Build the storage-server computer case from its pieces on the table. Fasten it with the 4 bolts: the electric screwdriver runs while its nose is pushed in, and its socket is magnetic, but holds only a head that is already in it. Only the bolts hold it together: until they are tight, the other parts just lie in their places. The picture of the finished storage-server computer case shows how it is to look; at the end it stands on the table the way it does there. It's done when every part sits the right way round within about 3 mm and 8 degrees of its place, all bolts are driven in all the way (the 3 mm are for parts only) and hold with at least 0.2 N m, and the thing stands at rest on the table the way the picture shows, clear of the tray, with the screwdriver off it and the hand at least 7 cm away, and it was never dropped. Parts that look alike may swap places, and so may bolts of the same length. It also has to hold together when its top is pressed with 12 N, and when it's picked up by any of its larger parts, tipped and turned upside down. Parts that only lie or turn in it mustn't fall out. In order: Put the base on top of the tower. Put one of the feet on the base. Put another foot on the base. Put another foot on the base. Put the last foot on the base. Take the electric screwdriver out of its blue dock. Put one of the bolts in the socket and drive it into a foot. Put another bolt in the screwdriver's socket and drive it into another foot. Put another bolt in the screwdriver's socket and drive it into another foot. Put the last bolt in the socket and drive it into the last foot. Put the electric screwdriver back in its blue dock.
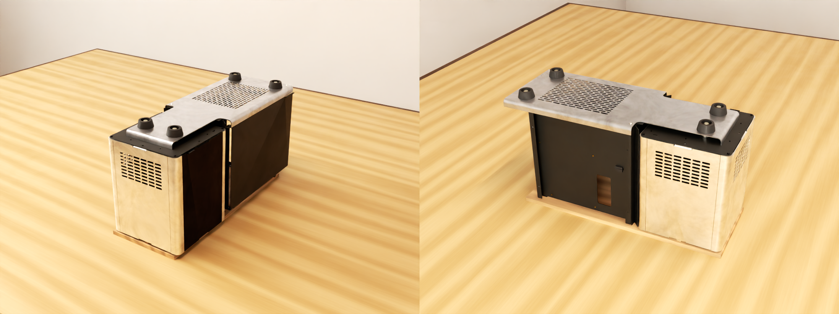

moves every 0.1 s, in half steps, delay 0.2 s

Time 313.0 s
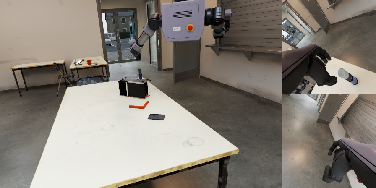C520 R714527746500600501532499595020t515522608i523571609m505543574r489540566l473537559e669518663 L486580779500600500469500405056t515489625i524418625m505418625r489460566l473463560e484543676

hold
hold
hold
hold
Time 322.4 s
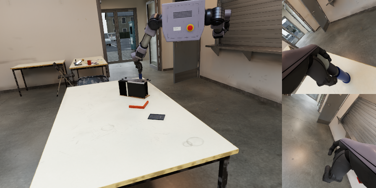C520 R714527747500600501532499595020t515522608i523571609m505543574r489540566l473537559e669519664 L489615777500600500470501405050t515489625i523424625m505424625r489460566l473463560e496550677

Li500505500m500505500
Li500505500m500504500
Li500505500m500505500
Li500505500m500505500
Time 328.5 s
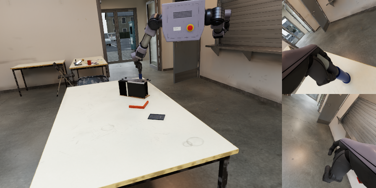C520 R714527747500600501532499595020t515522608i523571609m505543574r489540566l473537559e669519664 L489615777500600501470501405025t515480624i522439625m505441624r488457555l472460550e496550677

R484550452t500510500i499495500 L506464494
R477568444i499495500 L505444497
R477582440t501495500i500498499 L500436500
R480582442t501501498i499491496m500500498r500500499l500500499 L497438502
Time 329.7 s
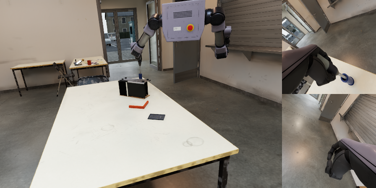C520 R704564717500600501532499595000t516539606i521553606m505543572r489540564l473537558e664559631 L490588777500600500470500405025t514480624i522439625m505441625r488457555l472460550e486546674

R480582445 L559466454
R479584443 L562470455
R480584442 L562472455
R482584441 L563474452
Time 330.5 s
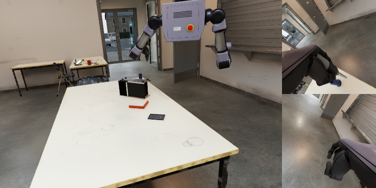C520 R695599693500600501532499595002t515534608i522559609m505543574r489540566l473537559e655572597 L511573760500600500469500405025t515480624i522439625m505442625r488457555l472460550e483552662

R478582441 L559474454
R479582443 L557476455
R483580443 L557474455498500501500
R486576448 L552474458t505462486
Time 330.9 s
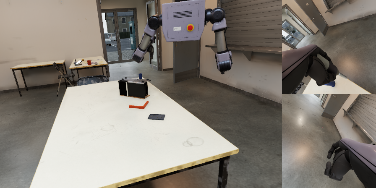C520 R691619679500600501532500595002t515534608i522559609m505543574r489540566l473537559e650573583 L526566748500600500469501405025t515480624i522439625m505442625r488457555l472460550e491559660

R490554462 L540482465
R490534478 L525490479
L511494491
R497504499
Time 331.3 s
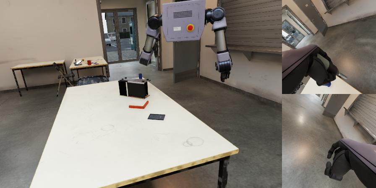C520 R688634669500600501532500595002t515534608i522559609m505543574r489540566l473537559e646572574 L536562739500600500469500405025t515480624i522439625m505442625r488457555l472460550e506565658

hold
R500500500
hold
hold
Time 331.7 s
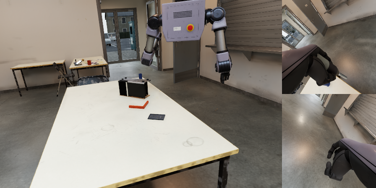C520 R687636667500600501532499595002t515534608i522559609m505543574r489540566l473537559e645572573 L537561738500600500469500405025t515480624i522439625m505442625r488457555l472460550e509566658

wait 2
B498501501
B493504503
B488507505
B482510507
B477512509
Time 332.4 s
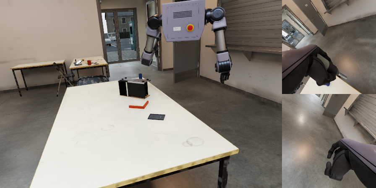C520 R687635667500600501532499595002t515534608i522559609m505543574r489540566l473537559e644572572 L536561737500600500469500405025t515480624i522439625m505442625r488457555l472460550e508566657

B472515511
L499498498 B468518513
B463521514
B458523516
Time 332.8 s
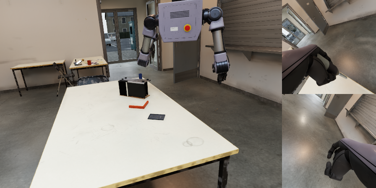C520 R677635663500600501529499596002t515534608i522559609m505543574r489540566l473537559e637572567 L525561729500600500472500404025t515480624i522439625m505442625r488457555l472460550e499566648

B455525518
B451527520
B447529521
B444530522
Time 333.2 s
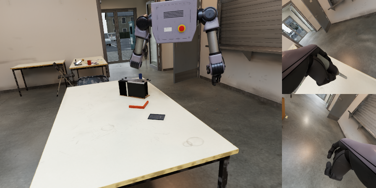C520 R660636653500600501525500597002t515534608i522559609m505543574r489540566l473537559e624572556 L505561713500600500476500403025t515480624i522439625m505442625r488457555l472460550e482566631

B440532523
B439532524
B436534525
B436535526
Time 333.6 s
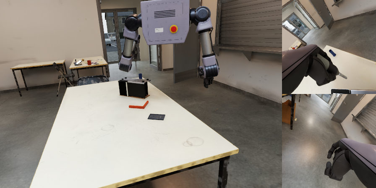C520 R637636640499600500519500598002t515534608i522559609m505543574r489540566l473537559e608572541 L478561689500600500483500402025t515480624i522439625m505442625r488457555l472460550e461566606

B434536526
B434535526
B433535526
B433536526
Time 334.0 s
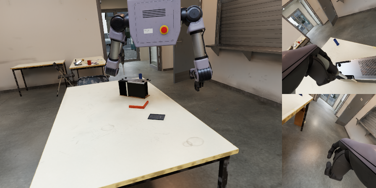C520 R611636622499600500511500599002t515534608i522559609m505543574r489540566l473537559e590572521 L449561659500600500490500400025t515480624i522439625m505442625r488457555l472460550e439566575

B435535526
B435535526
B437534525
B437534525
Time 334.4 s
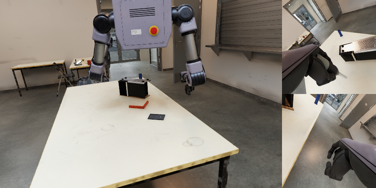C520 R586636602499600501503499600002t515534608i522559609m505543574r489540566l473537559e573572500 L422561627500600500498500400025t515480624i522439625m505442625r488457555l472460550e418566542

B440532524
B445530522
B448529520
B449528520
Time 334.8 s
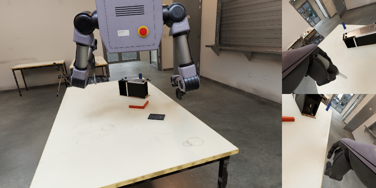C520 R567636584499600500497500600002t515534608i522559609m505543574r489540566l473537559e559572478 L401561597500600500505500400025t515480624i522439625m505442625r488457555l472460550e401566509

B454525518
Lt505462486 B458522517
B463520515
B467518513
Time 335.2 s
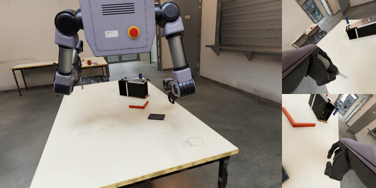C520 R549636565499600500491500600002t515534608i522559609m505543574r489540566l473537559e548572460 L384561569500600500511500401025t515480624i522439625m505442625r488457555l472460550e389566482

Lm500517490 B472516511
B476513509
Lm500514492 B482510507
Li498525488m500512493 B487507505
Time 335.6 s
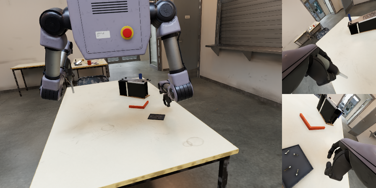C520 R538636551499600500486499599002t515534608i522559609m505543574r489540566l473537559e542572448 L372561547500600500515500401024t515480624i522439625m505444624r488457555l472460550e382566463

Lm500512494 B493504503
hold
hold
hold
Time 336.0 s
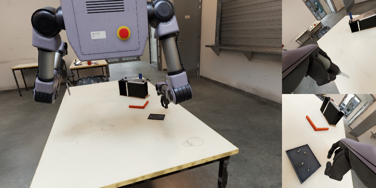C520 R533636546499600500485499599002t515534608i522559609m505543574r489540566l473537559e540572443 L368561539500600500517500401023t515480624i522439625m505445623r488457555l472460550e380566455

hold
hold
hold
Lm500511494
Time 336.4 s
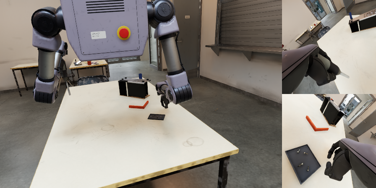C520 R534636546499600500485499599002t515534608i522559609m505543574r489540566l473537559e540572443 L368561539500600500517500401023t515480624i522439625m505445623r488457555l472460550e380566455

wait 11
Lm500510495
hold
hold
Lt504462486
hold
hold
hold
hold
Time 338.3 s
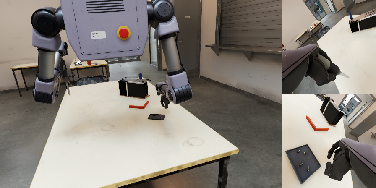C520 R534636546499600500485499599002t515534608i522559609m505543574r489540566l473537559e540572443 L368561539500600500517500401023t515480624i522439625m505445623r488457555l472460550e380566455

Li498526488
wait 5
Lt505462486
hold
hold
hold
hold
Lm500509496
hold
hold
Li498526487m500510495
hold
hold
hold
hold
Lt506462486
Lm500509496
hold
hold
hold
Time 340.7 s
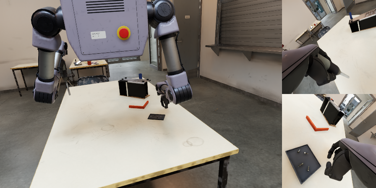C520 R534636546499600500485499599002t515534608i522559609m505543574r489540566l473537559e540572443 L368561539500600500517500401023t515480624i522439625m505445624r488457555l472460550e380566455

hold
hold
hold
hold
hold
Lt504462486
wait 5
